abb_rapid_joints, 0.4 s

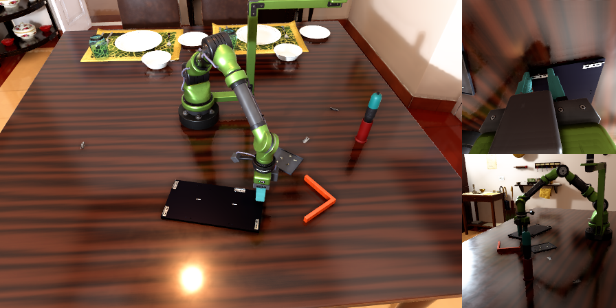R joints -18 44 7 85 -23 60 -64, 453 194 32, 1 0 -100, 97 -25 1, 35. Camera 1111 41 865, -71 6 -70, 9 100 0
MoveAbsJ [-18.2,43.6,7.4,85.5,-22.6,59.8,-63.6], vmax, fine, tool0;
g_MoveTo 34.8;

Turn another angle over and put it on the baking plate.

MoveAbsJ [-18.2,44.3,7.3,85.5,-22.5,58.9,-63.2], vmax, fine, tool0;
g_MoveTo 21.7;
